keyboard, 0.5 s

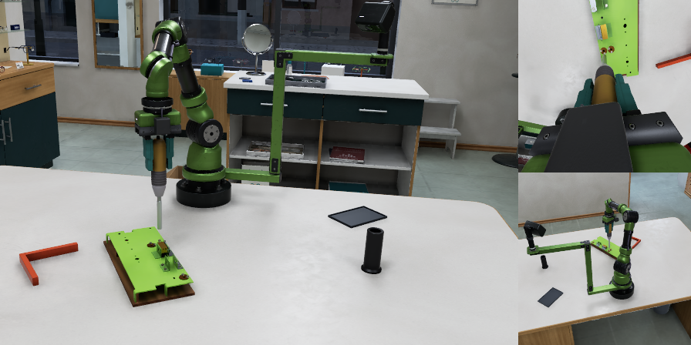R -217 381 1222, 1 100 -2, -91 0 -43, 34. Camera 612, 1 31 95, 100 -4 0

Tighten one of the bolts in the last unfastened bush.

> a1 f24 s1 x34
